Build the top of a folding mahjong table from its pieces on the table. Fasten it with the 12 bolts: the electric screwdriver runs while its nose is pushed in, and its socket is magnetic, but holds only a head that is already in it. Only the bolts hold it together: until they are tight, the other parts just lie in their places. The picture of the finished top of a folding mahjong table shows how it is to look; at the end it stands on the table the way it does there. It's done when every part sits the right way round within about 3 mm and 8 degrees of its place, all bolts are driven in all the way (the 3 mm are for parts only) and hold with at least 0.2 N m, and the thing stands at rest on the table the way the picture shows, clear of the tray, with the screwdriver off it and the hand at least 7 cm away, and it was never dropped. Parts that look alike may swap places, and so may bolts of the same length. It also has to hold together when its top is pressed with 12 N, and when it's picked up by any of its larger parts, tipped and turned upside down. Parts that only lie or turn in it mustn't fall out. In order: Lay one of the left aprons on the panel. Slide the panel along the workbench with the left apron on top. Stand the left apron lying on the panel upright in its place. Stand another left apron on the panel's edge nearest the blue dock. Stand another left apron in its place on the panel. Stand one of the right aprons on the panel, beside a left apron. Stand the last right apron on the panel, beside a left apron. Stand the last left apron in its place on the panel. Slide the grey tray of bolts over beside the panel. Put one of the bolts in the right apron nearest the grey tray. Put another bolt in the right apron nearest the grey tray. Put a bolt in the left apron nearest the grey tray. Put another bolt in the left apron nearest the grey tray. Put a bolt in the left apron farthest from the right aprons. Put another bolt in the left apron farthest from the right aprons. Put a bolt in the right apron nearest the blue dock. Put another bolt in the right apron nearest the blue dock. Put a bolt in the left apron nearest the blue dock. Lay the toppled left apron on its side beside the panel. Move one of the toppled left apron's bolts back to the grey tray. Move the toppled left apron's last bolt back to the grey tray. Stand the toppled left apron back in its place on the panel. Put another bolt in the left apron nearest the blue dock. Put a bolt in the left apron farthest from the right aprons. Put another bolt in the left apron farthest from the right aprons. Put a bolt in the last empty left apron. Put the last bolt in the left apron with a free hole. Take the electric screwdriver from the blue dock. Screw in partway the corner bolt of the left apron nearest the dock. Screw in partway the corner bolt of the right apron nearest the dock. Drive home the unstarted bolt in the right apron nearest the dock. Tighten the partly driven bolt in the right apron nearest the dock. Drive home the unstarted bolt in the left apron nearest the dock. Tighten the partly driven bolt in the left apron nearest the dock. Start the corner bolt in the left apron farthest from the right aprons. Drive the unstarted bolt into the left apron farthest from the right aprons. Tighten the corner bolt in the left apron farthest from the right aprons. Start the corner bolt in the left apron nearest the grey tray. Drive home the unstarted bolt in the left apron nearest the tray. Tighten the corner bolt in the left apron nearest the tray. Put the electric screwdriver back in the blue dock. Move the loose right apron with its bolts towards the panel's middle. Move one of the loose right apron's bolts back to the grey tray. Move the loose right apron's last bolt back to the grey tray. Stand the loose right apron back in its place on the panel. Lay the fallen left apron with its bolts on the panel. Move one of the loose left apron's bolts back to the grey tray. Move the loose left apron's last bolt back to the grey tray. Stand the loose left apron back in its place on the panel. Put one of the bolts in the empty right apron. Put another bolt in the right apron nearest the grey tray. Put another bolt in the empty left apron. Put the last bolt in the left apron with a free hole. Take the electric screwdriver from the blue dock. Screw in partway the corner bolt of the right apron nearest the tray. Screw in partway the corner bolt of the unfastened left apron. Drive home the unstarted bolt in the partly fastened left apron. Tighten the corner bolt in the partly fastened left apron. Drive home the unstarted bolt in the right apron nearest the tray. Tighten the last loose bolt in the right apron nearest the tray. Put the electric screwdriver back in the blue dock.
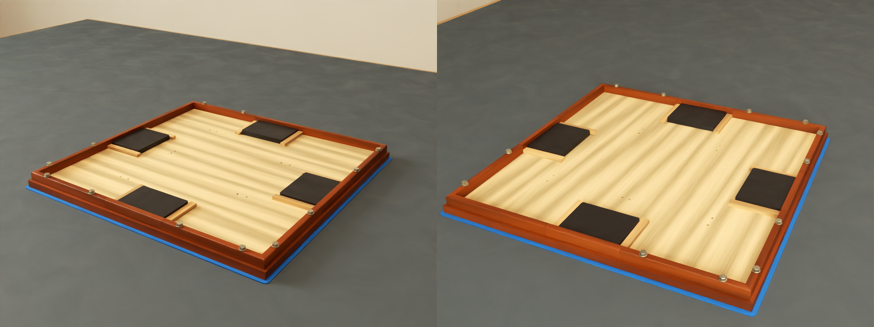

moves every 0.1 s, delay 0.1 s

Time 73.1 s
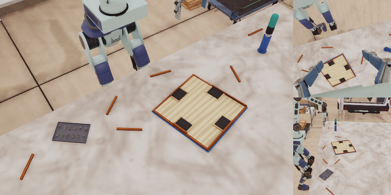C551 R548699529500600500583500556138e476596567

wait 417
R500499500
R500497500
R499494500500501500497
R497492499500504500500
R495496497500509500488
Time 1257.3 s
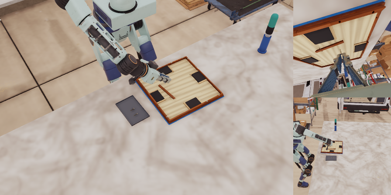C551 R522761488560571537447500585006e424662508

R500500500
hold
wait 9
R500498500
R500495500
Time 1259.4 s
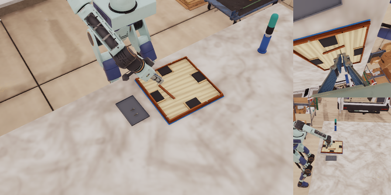C551 R512757482548582531446499584006e427650512

R471500480491499514500
R471500481491499514500
R470500481491499514500
R470500482491499514500
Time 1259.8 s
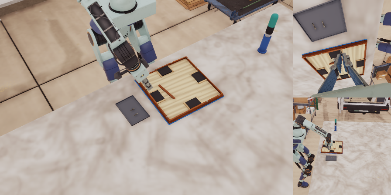C551 R499757473529594520445499584006e433639514

R471500482491499514500
R472501482491499514500
R476503484492500512500
R481507488494500509500
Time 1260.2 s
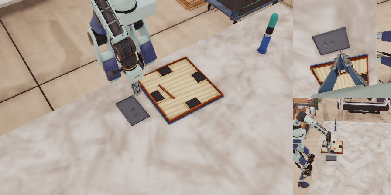C551 R485757464507600505444499583006e443631516

R489512493497499505500
R495515497499499503500
R498517499499500501500
R499517500
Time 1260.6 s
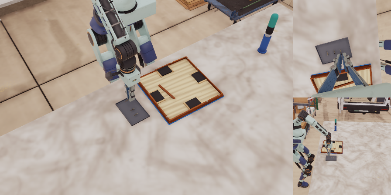C551 R480762461500600502444499583006e445632515

R500516500
R501513500e499509494
R500509500
R499506500
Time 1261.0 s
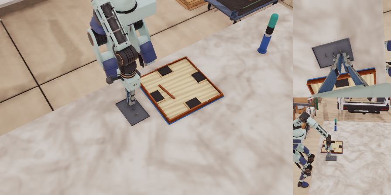C551 R480769461500600501444499583006e445636512

R500504500
R500503500
hold
hold
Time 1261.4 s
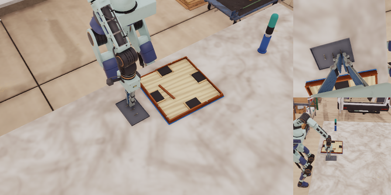C551 R480771461500600501444499583006e445637511

hold
hold
R500500500500500500514
R500500500500500500505
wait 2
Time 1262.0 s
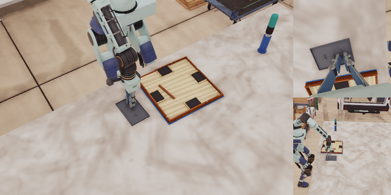C551 R480771461500600501444499583018e445637511

hold
R500499500
R500498500500500500506
R500495500
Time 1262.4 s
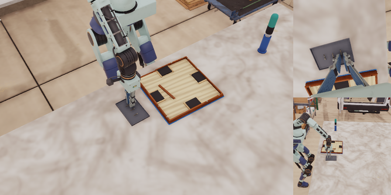C551 R480770461500600501444499583012e445637511

R500491500500500500524
R500488501
R500487501500500500535
R500486500
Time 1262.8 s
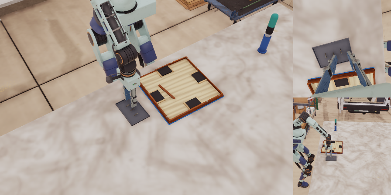C551 R480766461500600501444500583050e445634513

R501486499500500500520
R500490500
R500494500
R500497500
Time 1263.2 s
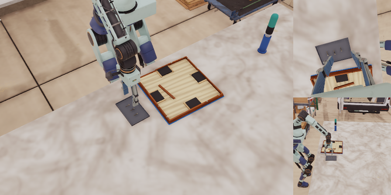C551 R480761461500600500444500583070e445632515

hold
hold
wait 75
R500498500
R500496500
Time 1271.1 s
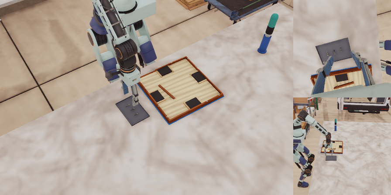C551 R480761461500600501444500583070e445632515

R501492500
R504488501
R511486503500500500497
R520486505500499500500
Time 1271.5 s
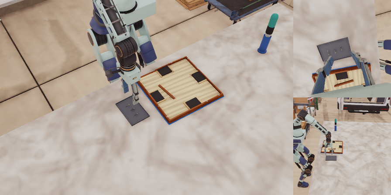C551 R481757461500600500444500583070e446629518

R531490507501498500493
R539495510501497500500
R544500512500497500497
R547504513500497500500e524503492
